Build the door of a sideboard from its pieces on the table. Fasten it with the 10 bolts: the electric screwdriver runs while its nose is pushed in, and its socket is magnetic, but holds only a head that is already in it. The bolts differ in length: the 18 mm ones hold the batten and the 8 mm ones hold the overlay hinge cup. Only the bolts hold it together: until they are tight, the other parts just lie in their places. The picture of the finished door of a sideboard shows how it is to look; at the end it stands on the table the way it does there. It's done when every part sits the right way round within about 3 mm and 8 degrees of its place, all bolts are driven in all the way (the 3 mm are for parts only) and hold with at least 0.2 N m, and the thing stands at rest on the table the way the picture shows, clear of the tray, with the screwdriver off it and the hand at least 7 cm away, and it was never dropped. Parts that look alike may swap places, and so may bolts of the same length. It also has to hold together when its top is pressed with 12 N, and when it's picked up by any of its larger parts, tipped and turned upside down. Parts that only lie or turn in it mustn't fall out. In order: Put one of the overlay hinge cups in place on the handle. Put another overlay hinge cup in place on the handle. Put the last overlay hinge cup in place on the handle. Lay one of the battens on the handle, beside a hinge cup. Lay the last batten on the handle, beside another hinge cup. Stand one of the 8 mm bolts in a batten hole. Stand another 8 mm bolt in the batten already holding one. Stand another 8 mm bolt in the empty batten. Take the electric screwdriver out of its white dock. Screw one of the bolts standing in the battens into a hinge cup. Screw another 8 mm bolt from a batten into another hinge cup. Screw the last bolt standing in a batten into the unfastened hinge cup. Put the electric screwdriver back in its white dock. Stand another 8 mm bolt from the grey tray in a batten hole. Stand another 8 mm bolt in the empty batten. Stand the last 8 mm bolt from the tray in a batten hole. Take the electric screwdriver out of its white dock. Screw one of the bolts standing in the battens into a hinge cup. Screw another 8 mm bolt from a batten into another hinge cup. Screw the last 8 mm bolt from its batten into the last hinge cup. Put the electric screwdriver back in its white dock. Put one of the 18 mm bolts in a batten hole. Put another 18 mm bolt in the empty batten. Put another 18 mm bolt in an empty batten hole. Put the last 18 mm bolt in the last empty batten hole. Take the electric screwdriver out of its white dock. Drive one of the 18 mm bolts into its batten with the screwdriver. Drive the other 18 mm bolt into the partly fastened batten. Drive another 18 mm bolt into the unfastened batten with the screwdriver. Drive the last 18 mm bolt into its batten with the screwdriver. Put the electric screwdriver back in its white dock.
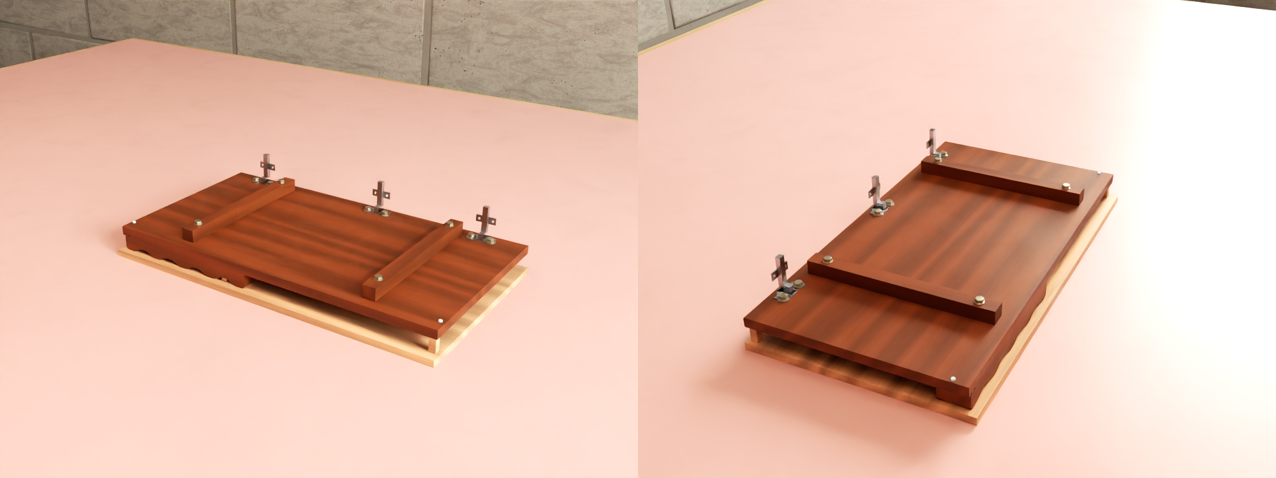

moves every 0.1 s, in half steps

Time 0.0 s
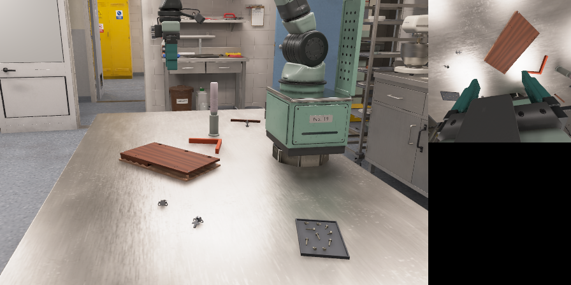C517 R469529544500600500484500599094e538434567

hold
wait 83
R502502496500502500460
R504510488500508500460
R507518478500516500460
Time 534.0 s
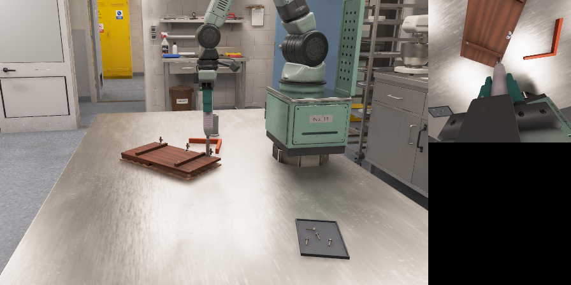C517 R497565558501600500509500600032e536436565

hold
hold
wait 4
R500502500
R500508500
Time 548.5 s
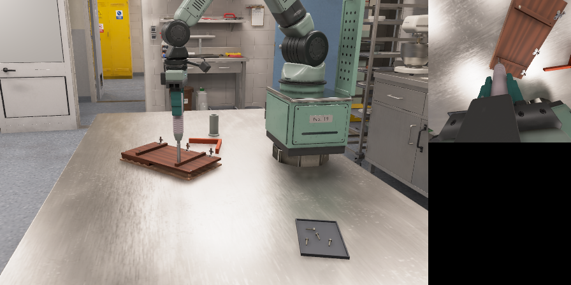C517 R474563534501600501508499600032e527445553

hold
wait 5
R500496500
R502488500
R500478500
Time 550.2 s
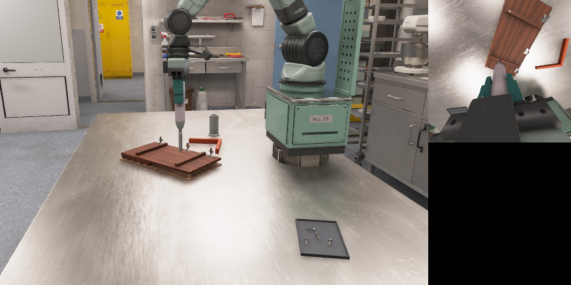C517 R475555543501600500508500600032e532440559

R511498588
R513498589
R513500587
R511506578
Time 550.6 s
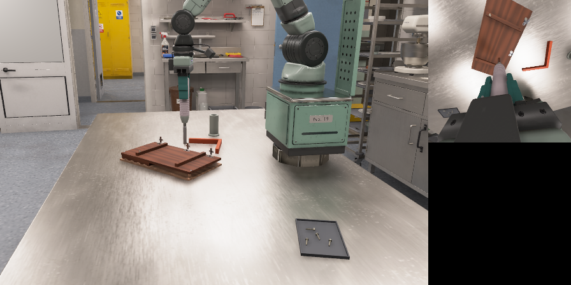C517 R478555561501600500508500600032e533437567

R512512564
R508516544
R503520520
R500520504
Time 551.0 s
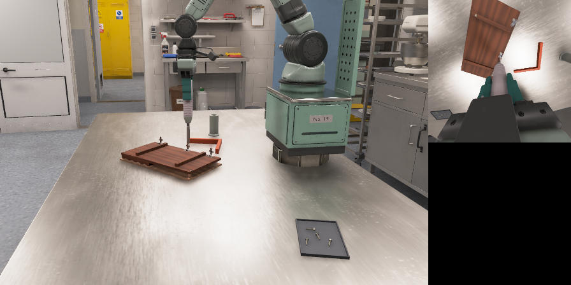C517 R479558571501600500508500600032e532437571

R498516498
R498510498
hold
hold
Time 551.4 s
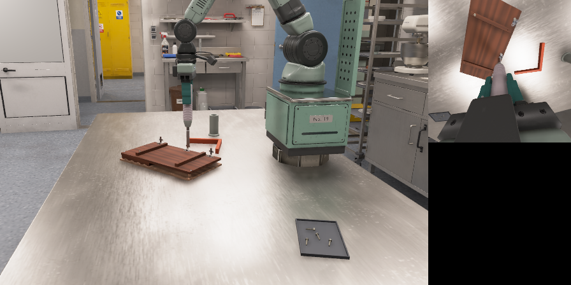C517 R479561570501600500508500600032e529439571

hold
hold
hold
hold
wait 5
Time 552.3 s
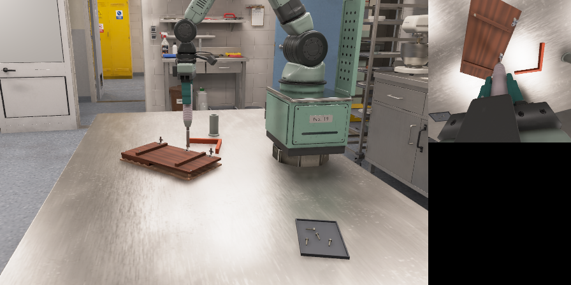C517 R479561570501600500508500600032e529438571

hold
hold
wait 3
R502504502
R502508502
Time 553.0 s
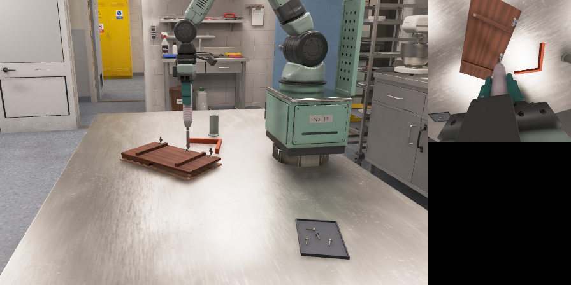C517 R479562571501600500508500600032e529439571

R502508502
R502506502
R502506502
R500504500
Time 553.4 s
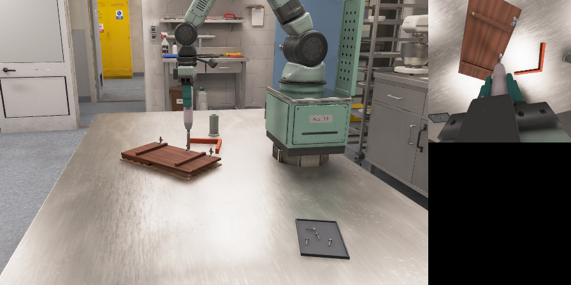C517 R480564571501600500508500600032e528439571

R500502500
R500502500
R500502500
R500502500
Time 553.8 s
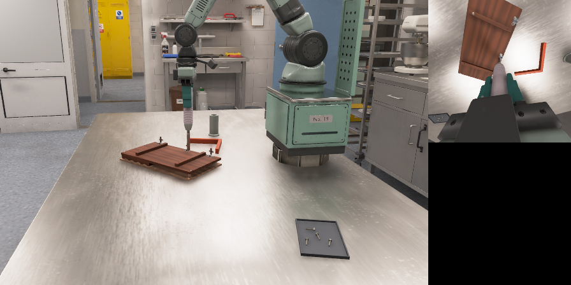C517 R479564571501600500508500600032e527440571

R500502500
hold
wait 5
R500504500
R500506502
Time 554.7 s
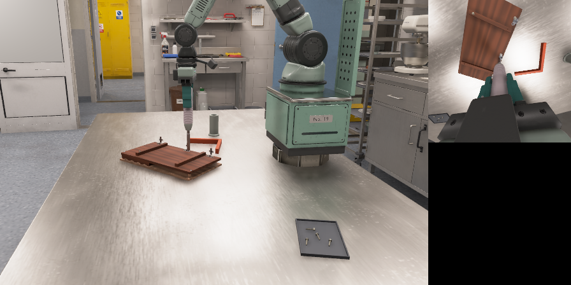C517 R479564571501600500508500600032e527440571

hold
R500506500
hold
hold
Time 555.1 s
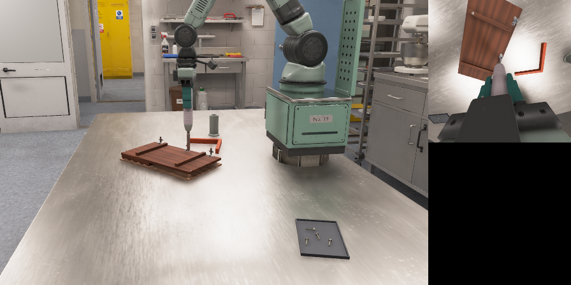C517 R479565571501600500508500600032e527440571

hold
hold
R502506500
hold
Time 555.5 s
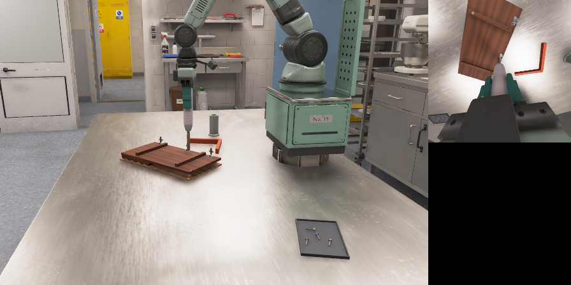C517 R480565571501600500508500600032e527440571

R502504502
hold
R500506502
hold
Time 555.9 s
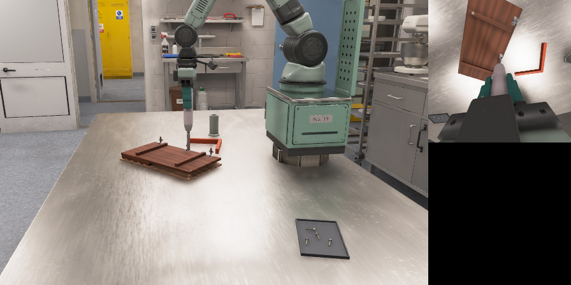C517 R480565571501600500508500600032e527440571

R498506500
R498504500
hold
R500504500
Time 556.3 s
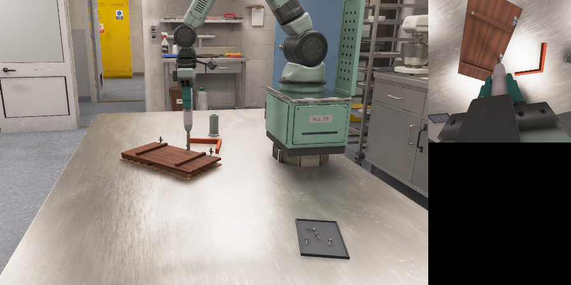C517 R479565571501600500508500600032e527440571

R502506500
hold
hold
hold
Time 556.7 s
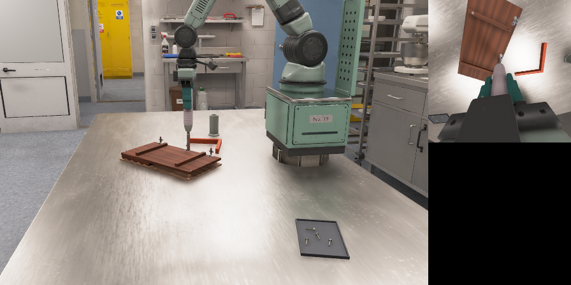C517 R479565571501600500508500600032e527440571

hold
hold
hold
R500506500
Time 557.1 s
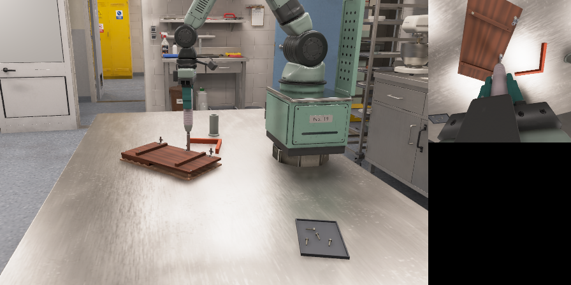C517 R479565571501600500508500600032e527440571

hold
hold
hold
hold
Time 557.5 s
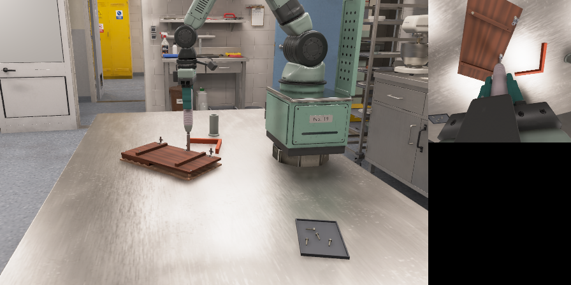C517 R479565571501600500508500600032e527440571

hold
R500506500
hold
hold
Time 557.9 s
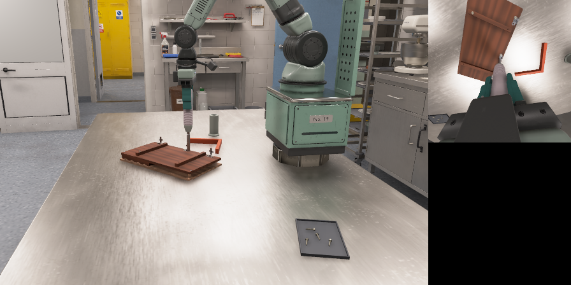C517 R479566571501600500508500600032e526441571

hold
hold
hold
hold
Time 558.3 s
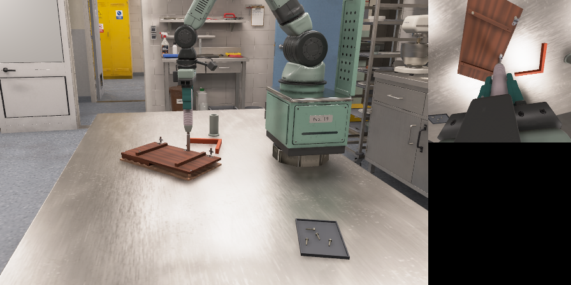C517 R479566571501600500508500600032e526440571

hold
Re495502514
R502502500
R502500502
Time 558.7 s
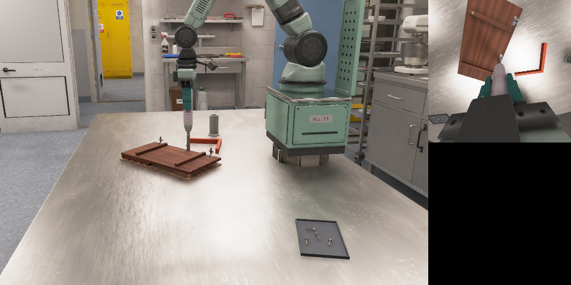C517 R479565571501600500508500600032e526440573

hold
R500502500
R500504500
R500506500
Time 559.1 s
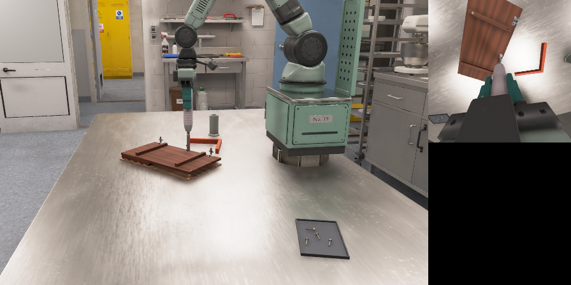C517 R479565571501600500508500600032e526440573

hold
R500506500
R500506500500502500500
hold
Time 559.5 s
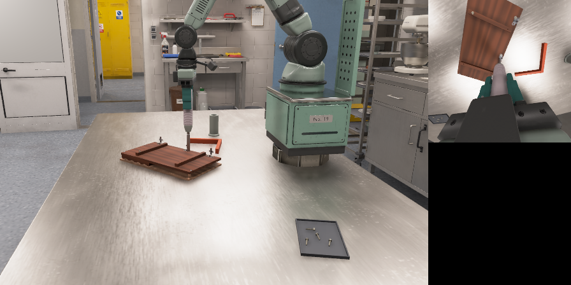C517 R479566571501600500508500600032e526440573

R502504500
hold
R502504502
hold
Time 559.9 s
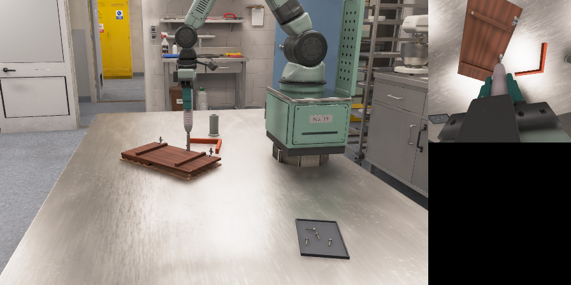C517 R480566571501600500508500600032e526440573

hold
R500504500
hold
hold
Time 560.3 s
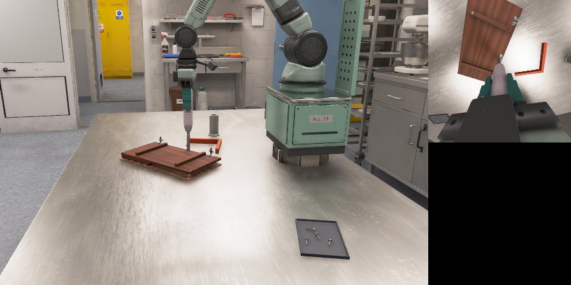C517 R479566571501600500508500600032e526440573

hold
hold
hold
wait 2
R500500500
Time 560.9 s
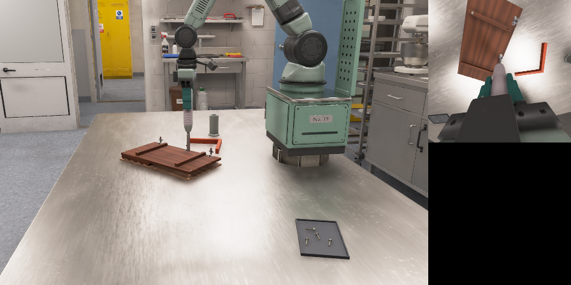C517 R479566571501600500508500600032e526440573

R498498498504500498500
R494500492508500496500
R489502484512500490500
R483502477519500487500
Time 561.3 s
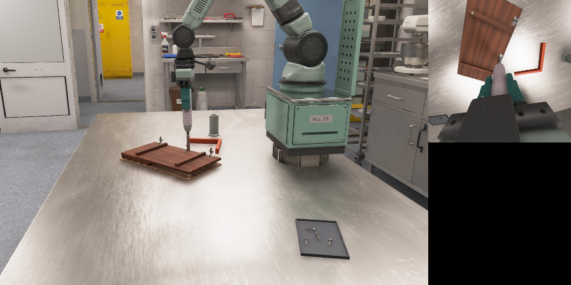C517 R478565569504600504508495600032e525442569

R479506471523500485500
R477506469523502485500
R477508471523502485500
R477510471521500485500
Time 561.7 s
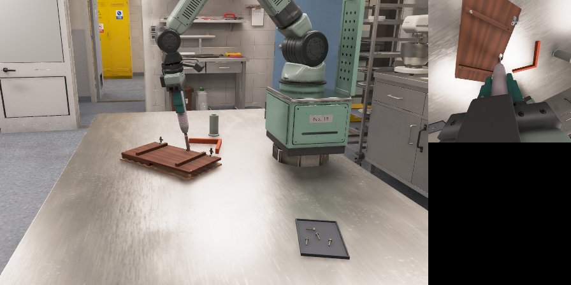C517 R474566563516597520508478597032e519449557

R479510473519498485500
R483510477516500489500
R489506484510500492500
R492500492506500496500
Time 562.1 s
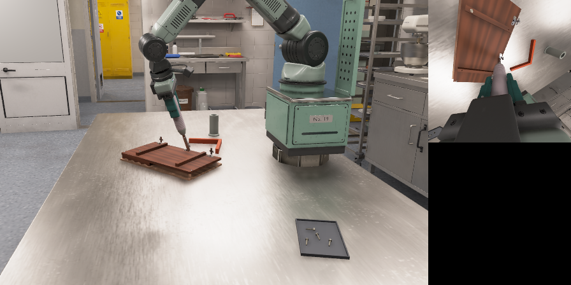C517 R470568559525591532505466594032e514458550

R496496496
R498492498
hold
hold
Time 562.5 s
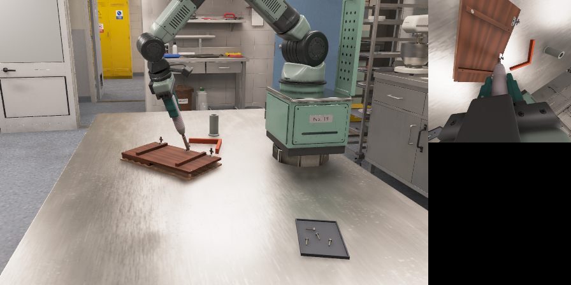C517 R470567558525591533505465594032e514458549

hold
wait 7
R502492502498500502500
R504486504496500502500
R510476512492500508500
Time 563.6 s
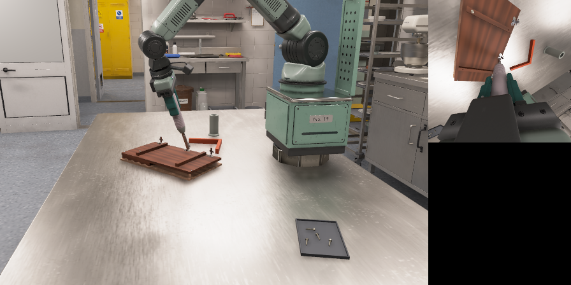C517 R470566559524592531505467594032e515456550

R515468519488500510500
R513452517488500510500
R506440508
R504422508494500504500
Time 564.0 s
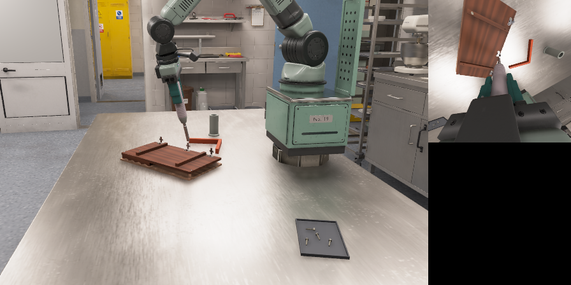C517 R472555562519595524506474596032e522447556

R503412514492500506500
R507418526484502511500
R511436536477502517500
R512484542475500519500
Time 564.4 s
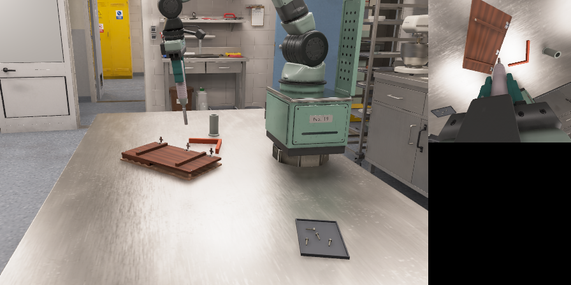C517 R474541567509599511509488599032e534437566

R511532538477498517500
R509566530484500511500
R505574518490500506500
R502570508496500502500
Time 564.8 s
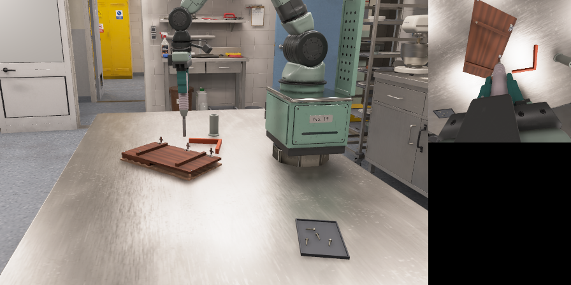C517 R476554573502600500509499600032e533436572

R500556504498500502500
R500538502
R500524502
R500512500
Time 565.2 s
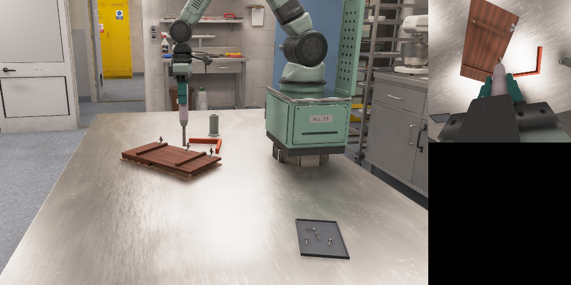C517 R476562573501600500509500600032e527440572

hold
hold
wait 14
R500500502
R502502504
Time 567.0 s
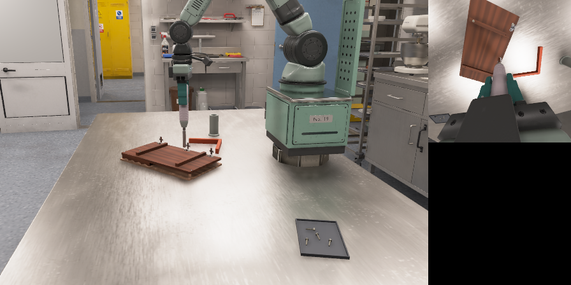C517 R476562573501600500509500600032e527440572

R502504504
R502502504
R500502502
R500502502
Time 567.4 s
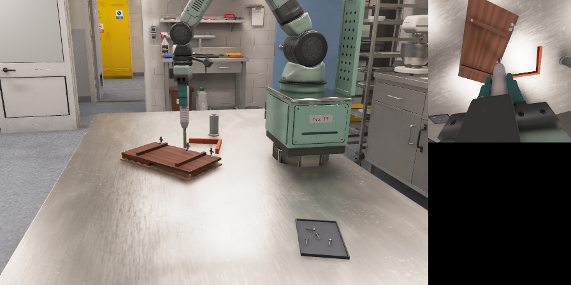C517 R476563574501600500509500600032e526440572

R498502500
R500502500
hold
R500500500
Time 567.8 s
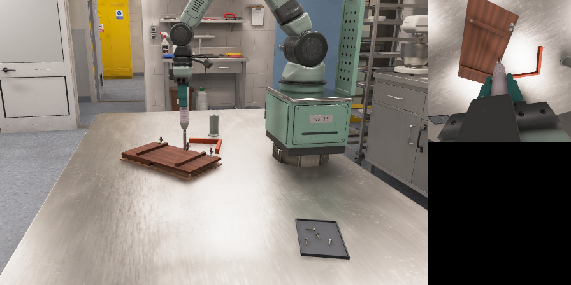C517 R476564574501600500509500600032e526441572

R500500500
R500502500
hold
R500500500
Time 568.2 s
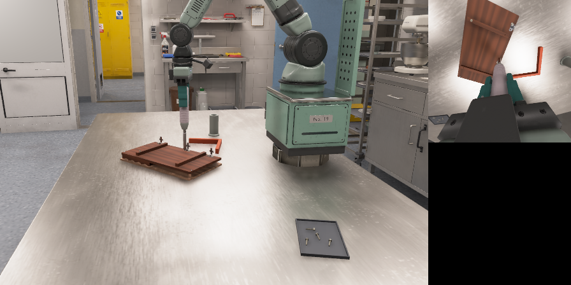C517 R476564574501600500509500600032e525441572

R500498500
hold
hold
hold
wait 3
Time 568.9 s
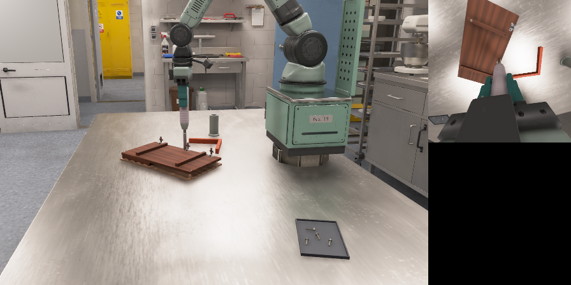C517 R476564574501600500509500600032e525441572

R500502500
R500508500
R500512500
R500512500
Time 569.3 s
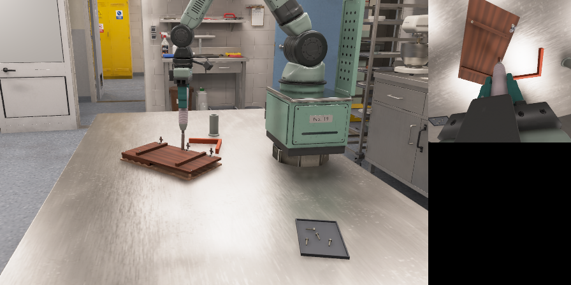C517 R475566574500600500509500600032e525441573

R504506500
hold
R504504498
hold
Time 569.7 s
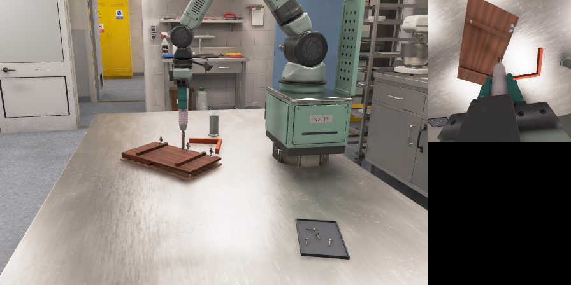C517 R475566574500600501509499600032e525442572

hold
R504506498
hold
hold
hold
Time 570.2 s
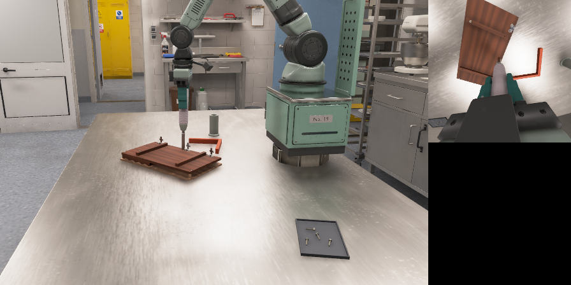C517 R476566575500600502509498600032e524442572

hold
hold
hold
R500504494
